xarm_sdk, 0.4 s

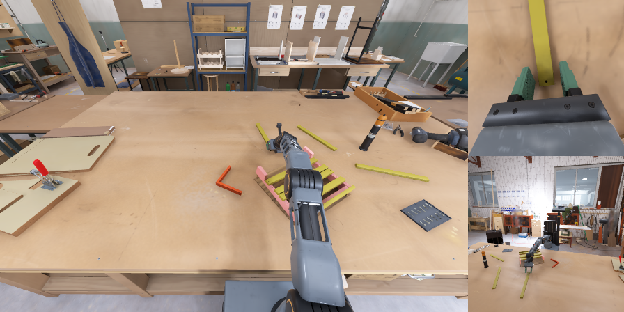R 824 -52 783, 69 14 -71, 20 -98 0, 46. Base. Camera 25 167 1383, 76 1 -65, 1 -100 0
arm.set_servo_cartesian([824.0, -52.1, 783.3, -179.9, -44.8, 11.2])
arm.set_gripper_position(416)
base.move(0.0, 0.0, 0.0)

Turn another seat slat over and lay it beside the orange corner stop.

arm.set_servo_cartesian([824.5, -51.6, 782.8, -179.8, -44.8, 11.1])
arm.set_gripper_position(379)
base.move(0.3, 0.0, 0.0)
